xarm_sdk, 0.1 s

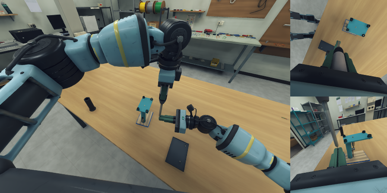R 478 -45 160, 18 97 -16, 98 -18 0, 2. L 480 -34 332, 0 -1 -100, 99 -12 0, 32. Base. Camera 175 9 600, 72 8 -69, 11 -99 0
right.set_servo_cartesian([477.9, -44.7, 160.5, -180.0, -80.7, 79.6])
right.set_gripper_position(14)
left.set_servo_cartesian([479.8, -34.4, 332.4, -179.8, 0.4, 83.1])
left.set_gripper_position(248)
base.move(0.0, 0.0, 0.0)

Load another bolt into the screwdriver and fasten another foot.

right.set_servo_cartesian([477.6, -45.1, 161.1, -180.0, -80.9, 79.6])
right.set_gripper_position(0)
left.set_servo_cartesian([479.5, -34.6, 332.0, -179.7, 0.2, 80.9])
left.set_gripper_position(171)
